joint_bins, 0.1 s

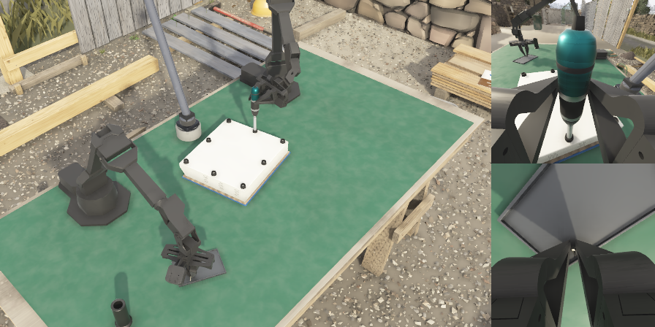R joints 1 29 89 0 62 64, 521 -458 15, 0 0 -100, 89 46 0, 6. L joints 35 -9 137 97 61 53, 236 131 207, -13 -97 -21, -99 13 -1, 31. Camera 1256 -977 1271, -51 53 -67, 73 69 -1

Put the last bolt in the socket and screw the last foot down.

129 127 128 128 128 129 11 128 129 129 129 128 127 103
